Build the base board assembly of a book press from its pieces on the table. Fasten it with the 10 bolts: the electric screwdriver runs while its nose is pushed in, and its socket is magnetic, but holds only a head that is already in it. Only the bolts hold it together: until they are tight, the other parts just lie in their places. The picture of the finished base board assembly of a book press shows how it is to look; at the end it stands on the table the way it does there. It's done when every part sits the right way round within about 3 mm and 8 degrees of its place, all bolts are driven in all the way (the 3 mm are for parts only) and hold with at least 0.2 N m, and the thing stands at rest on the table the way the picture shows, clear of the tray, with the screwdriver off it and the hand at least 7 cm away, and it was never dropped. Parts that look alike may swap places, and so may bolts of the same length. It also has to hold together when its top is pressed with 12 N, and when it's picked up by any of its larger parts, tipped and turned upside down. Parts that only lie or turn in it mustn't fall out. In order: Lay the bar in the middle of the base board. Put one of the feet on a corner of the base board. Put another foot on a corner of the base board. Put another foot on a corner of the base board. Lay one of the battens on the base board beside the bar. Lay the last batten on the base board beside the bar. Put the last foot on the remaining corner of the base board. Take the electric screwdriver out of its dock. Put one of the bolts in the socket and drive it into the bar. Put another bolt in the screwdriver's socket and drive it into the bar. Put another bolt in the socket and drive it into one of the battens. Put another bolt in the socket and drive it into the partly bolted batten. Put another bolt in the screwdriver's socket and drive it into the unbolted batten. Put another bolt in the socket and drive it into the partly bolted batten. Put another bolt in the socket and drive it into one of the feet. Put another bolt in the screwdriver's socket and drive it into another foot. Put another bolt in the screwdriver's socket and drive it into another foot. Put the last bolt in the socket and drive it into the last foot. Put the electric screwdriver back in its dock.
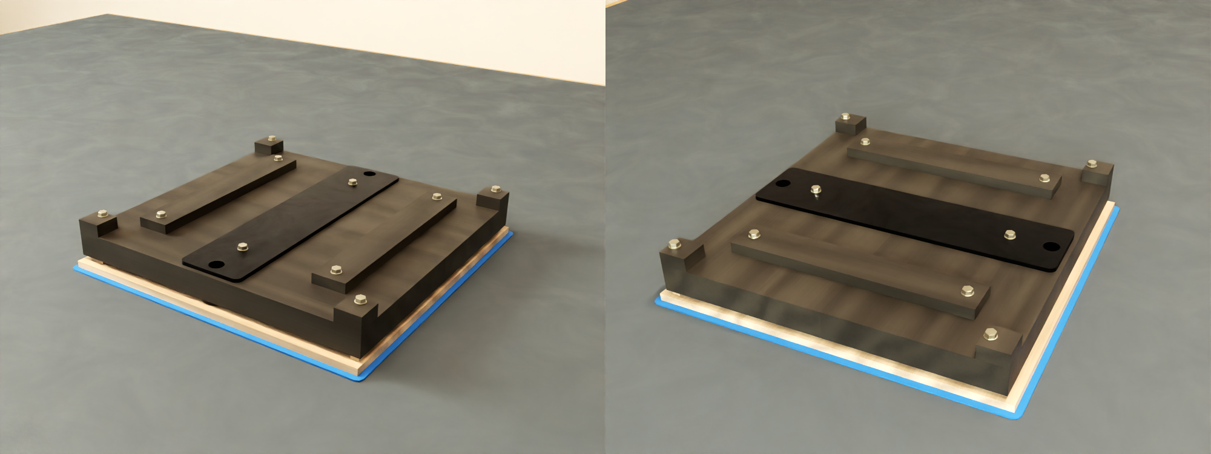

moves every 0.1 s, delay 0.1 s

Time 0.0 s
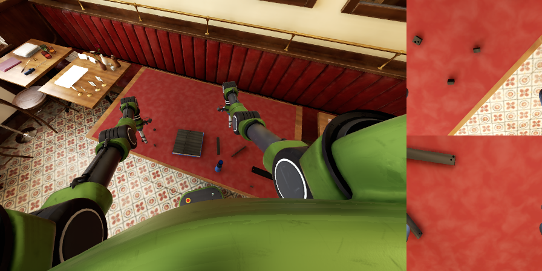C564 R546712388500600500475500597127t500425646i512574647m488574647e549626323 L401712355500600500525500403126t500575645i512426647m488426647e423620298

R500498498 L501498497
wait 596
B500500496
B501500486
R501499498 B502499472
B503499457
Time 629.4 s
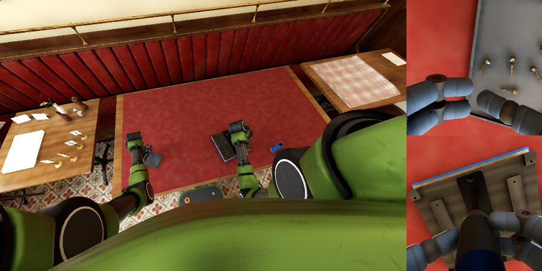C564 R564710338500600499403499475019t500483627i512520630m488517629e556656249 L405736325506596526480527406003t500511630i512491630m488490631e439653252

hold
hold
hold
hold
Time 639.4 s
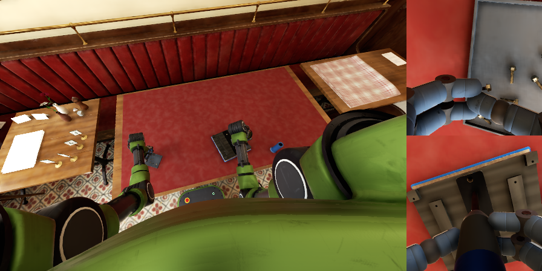C564 R564711338499600499403499475019t500483627i512520630m488516629e556656249 L407738325506596526478527406000t500503627i512498630m488497630e439653252

R500507498 L506496501499496498500
R500503498 L514491502498490494500
R500500498 L526488503496481487500
R500496498 L538488504494473481500
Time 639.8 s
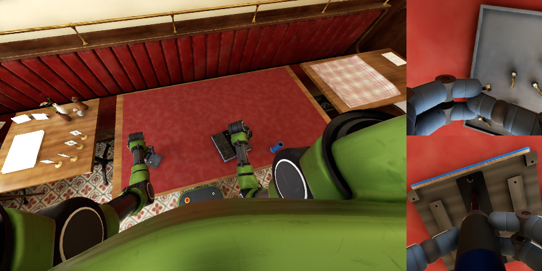C564 R564711338499600499403499476019t500483627i512520630m488516629e556656249 L409737325508596525484526405000t500503627i512498630m488497630e439653252

R500491498 L548490503492467476500
R500487498t500517489 L553491503492464474500
R495483497500501502500 L555492503491462472500
R488477497500502505500 L555493503491461472500
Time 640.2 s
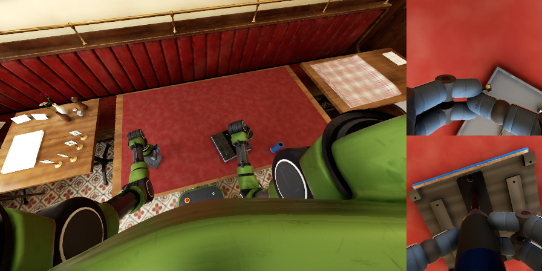C564 R564709337499600499403499476019t500483627i512520630m488516629e556656247 L423734326522595524522519404000t500503627i512498630m488497630e438652254

R473479495500505510500t500517490i500484492 L555494503491461471500
R458484493499508516500m500488494 L556494503491461471500
R444490491499511521500t500516490 L556494503492461471500
R437494491498513523500 L556494503492461471500
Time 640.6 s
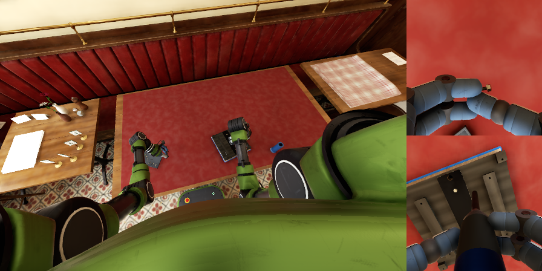C564 R555703336489599499402489481019t500483627i512520630m488516629e556656248 L440732328538588528561498421000t500503627i512498630m488497630e438653253

R433496490498513524500t500516490 L551495503493465474500
R432498490498513524500i500485493m500489494 L543495502494470478500
R432499490498513525500 L530496501496479484500
R432499490498513525500t500515491 L518498500
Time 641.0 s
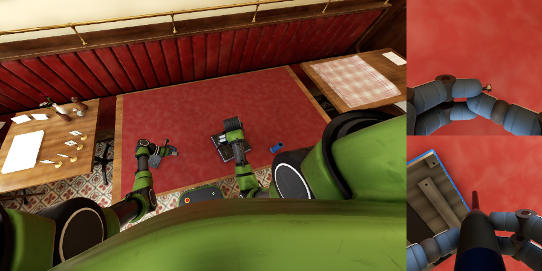C564 R534702333465594501406465494019t500483627i512520630m488516630e557656248 L455730330548579538582475448000t500503627i512498630m488497630e442655246

R432499489498514525500 L508499500499494495500
R432499489498514525500 L503500499
R431499488498514525500
R432499488498513525500
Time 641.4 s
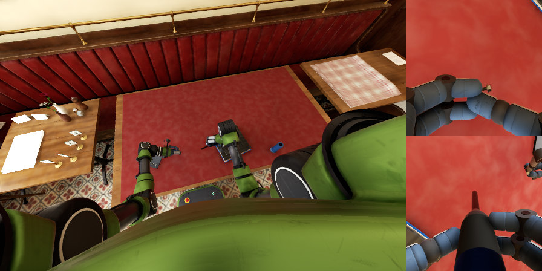C564 R513702330443582505419443508019t500482627i512520630m488516630e558656247 L458730331550577540584469455000t500503627i512498630m488497630e443655243

R438499489499512523500
R448500491499510519500
R463500494499507514500
R479500496
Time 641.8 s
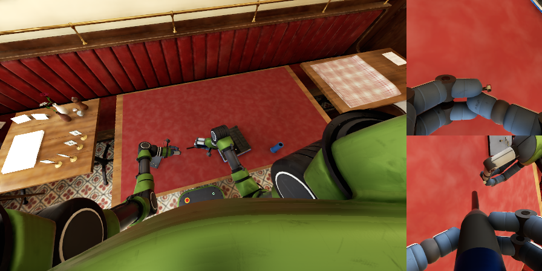C564 R494702327427567512435426518019t500482627i512520630m488516630e560656245 L458730331550576540584469455000t500503627i512498630m488497630e443655243

hold
R497499499500501502500
hold
hold
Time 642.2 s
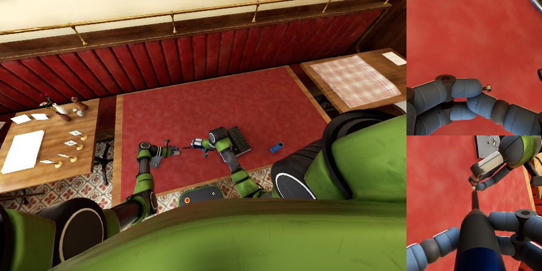C564 R490702326424564513439423520019t500482627i512520630m488516630e561656245 L458730330550576540584469455000t500503627i512498630m488497630e443655243

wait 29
Rm500489493
hold
hold
hold
hold
hold
R500499499
R496503500497504501500 L501499501
R491507502493507501500 L501498502
R488511504490510502500 L501498503
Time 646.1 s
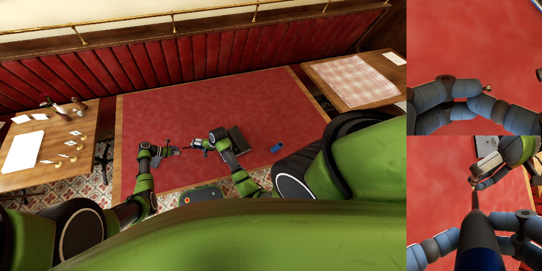C564 R489703327424563514441423524019t500482627i512520630m488516630e560656246 L458730331550576540584469455000t500503627i512498630m488497630e443655244

R488512504489510502500
R491508503
R495504501
hold
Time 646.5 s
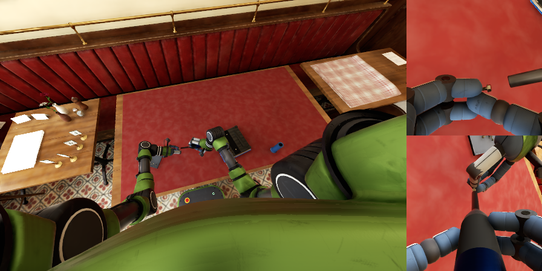C564 R486706328424563515444425536019t500482627i512520630m488516630e559656249 L459730331550576540584469455000t500503627i512498630m488497630e443655244

hold
hold
hold
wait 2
Rt500515492
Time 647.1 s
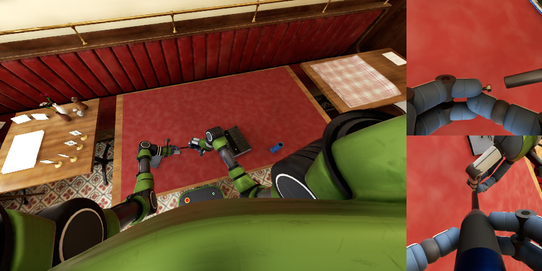C564 R486706328424563515445425536019t500482627i512520630m488516630e559656249 L459730331550576540584469455000t500503627i512498630m488497630e443655244

hold
hold
hold
hold
Ri500486493
hold
hold
hold
hold
hold
hold
hold
hold
hold
hold
Rt500514492
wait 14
L502498499
L503497500
L505496499
Ri500486494 L505495499
L504495498
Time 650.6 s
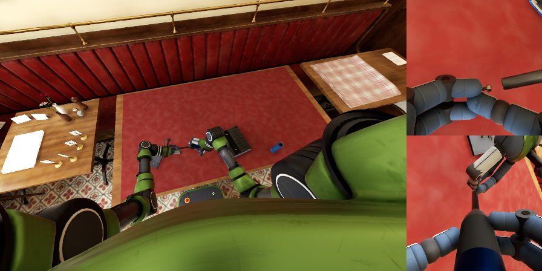C564 R486706328424563515445425536019t500482627i512520630m488516630e559656249 L459729332550576540584469455000t500503627i512498629m488497630e443655244

L504496498
L503496498
L503497499
L502497499
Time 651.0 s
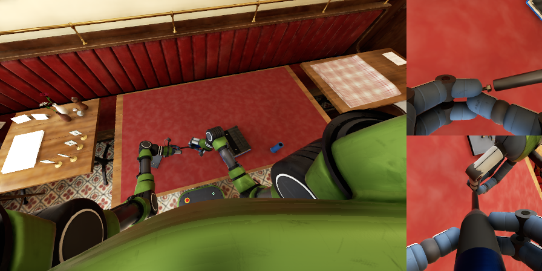C564 R486706328424563515445425536019t500482627i512520631m488516630e559656249 L460728331550576540584469455000t500503627i512498629m488497630e444655242

L503497499
hold
hold
Lt500497498
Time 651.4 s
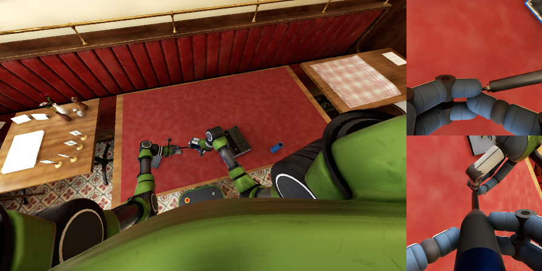C564 R486706328424563515445425536019t500482627i512520630m488516630e559656249 L461727331550577540584469455000t500502627i512498630m488497630e444655242

hold
hold
hold
hold
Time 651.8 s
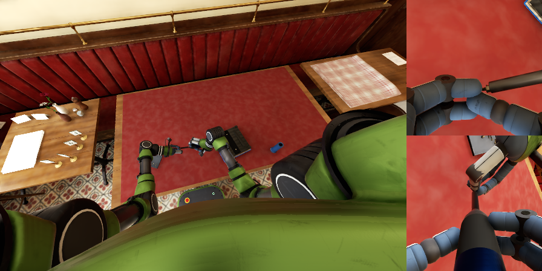C564 R486706328424563515445425536019t500482627i512520630m488516630e559656249 L461727331550576540584469455000t500502627i512498630m488497630e444655242

hold
hold
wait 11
L500499499
L497502499
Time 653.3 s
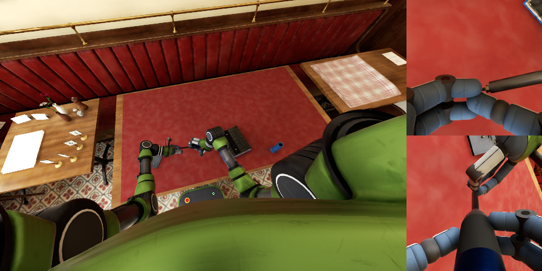C564 R486706328424563515445425536019t500482627i512520630m488516630e559656249 L461727331550576540584469455000t500502627i512498630m488497630e444655242

L495504499
L492507499
L492507498
L494505498
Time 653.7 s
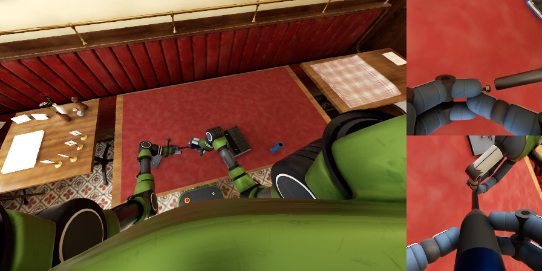C564 R486706328424563515445425536019t500482627i512520631m488516630e559656249 L459729331550576540584469455000t500502627i512498629m488497630e443655243

hold
L499501499
hold
L500500499
hold
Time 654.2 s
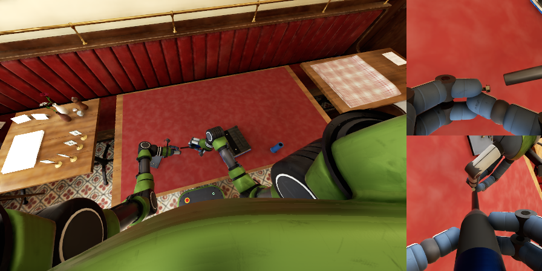C564 R486706328424563515445425536019t500482627i512520631m488516630e559656249 L458730331550576540584469455000t500502627i512498629m488497630e443655243

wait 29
Rm500488492
hold
L501499500
L503497501
L505495502501500500500
L506494502
L506495500
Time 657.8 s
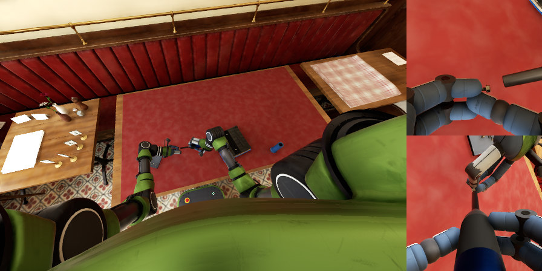C564 R486706328424563515445425536019t500482627i512520631m488516630e559656249 L459729331550576540584469455000t500502627i512498629m488497630e443655243

L505495499
L504496498
L503496499
L503497499
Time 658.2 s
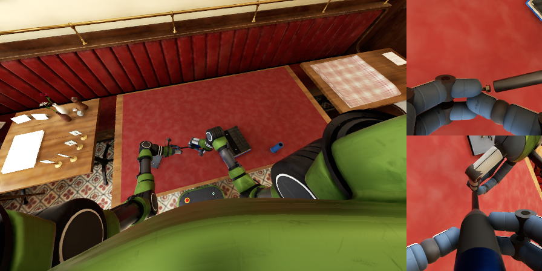C564 R486706328424563515445425536019t500482627i512520631m488516630e559656249 L461728331550576541584469455000t500502627i512498630m488497630e444655242

L502497499
L502497498
hold
hold
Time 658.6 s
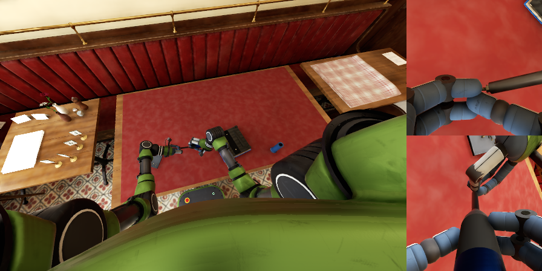C564 R486706328424563515445425536019t500482627i512520631m488516630e559656249 L461727331550576541584469455000t500502627i512498630m488497630e444655242

L501499499
hold
hold
hold
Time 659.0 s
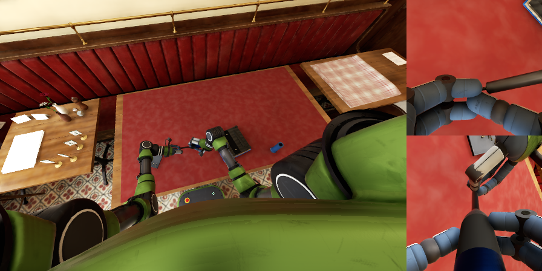C564 R486706328424563515445425536019t500482627i512520631m488516630e559656249 L462727331550576541584469455000t500503627i512498630m488497630e444655241

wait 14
Lt500498499i500502499m500503499
Lt500499500i500501500m500502499
L501499499t500500501m500501499
Lt500501501i500499500m500500499
L499500500t500501501i500499500
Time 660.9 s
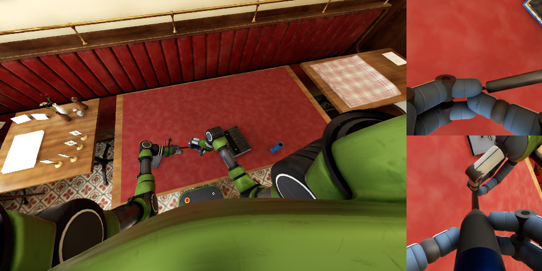C564 R486706328424563515445425536019t500482627i512520631m488516630e559656249 L462727331550576541584469455000t500503628i512498630m488496631e444655241

L497502500m500501500
Ri500487494 L494504501
L492507501
R501499499499500500500 L490508502
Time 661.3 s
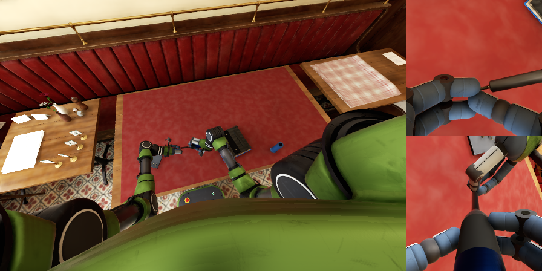C564 R485706328424563515445425536019t500482627i512520631m488516630e559656249 L461728332550576541584469455000t500504628i512496631m488496631e444655242

L490508502t500501501
L493507501m500500499
L496504500
hold
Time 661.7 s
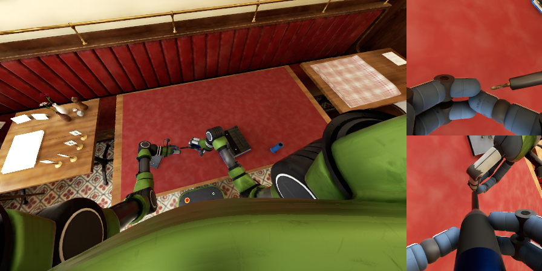C564 R486706328424563514445425537019t500482627i512520631m488516630e559656250 L458730332550576541584469455000t500504629i512497630m488496631e442655245

L499500499
hold
R500499499
hold
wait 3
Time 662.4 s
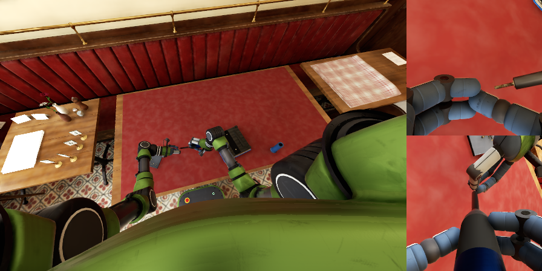C564 R486706328424563514445425537019t500482627i512520631m488516630e559656250 L457731332550576541584469455000t500504629i512497630m488495631e442655245

hold
hold
hold
hold
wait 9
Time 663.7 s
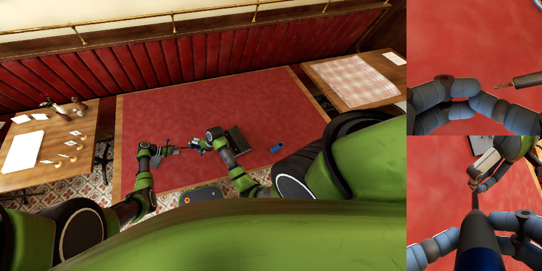C564 R486706328424563514445425537019t500482627i512520631m488516630e559656250 L457731332550576541584469455000t500504629i512497630m488495631e442655245

hold
hold
hold
hold
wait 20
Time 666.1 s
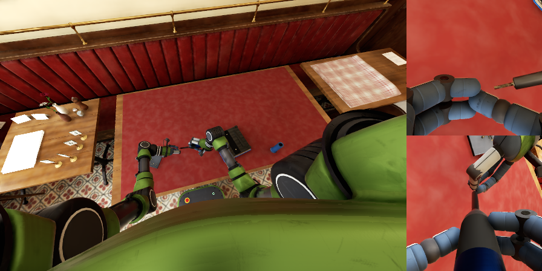C564 R486706328424563514445425537019t500482627i512520631m488516630e559656250 L457731332550576541584469455000t500504629i512497630m488495631e442655245

hold
hold
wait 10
R504497501501499498500 L497500498499500502500
R513495505502495494500 L488501495498500506500t500503500i500498500m500499499
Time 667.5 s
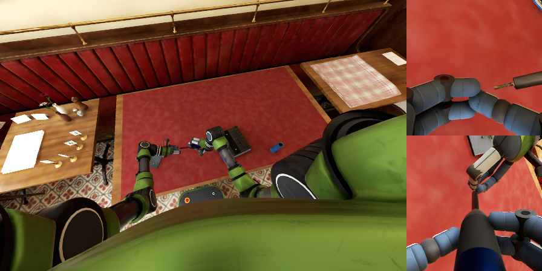C564 R486706328424563514445425537019t500482627i512520631m488516630e559656250 L457731332550576541584469455000t500504629i512497630m488495631e442655245

R524492512504489489500 L476502491496501511500t500505501i500495501m500496500
R536490521505482483500 L463502487495502517500t500506501i500494501m500495500
R544489529506476477500 L453503484494502521500
R548489535507473474500 L448504482493503524500i500498500
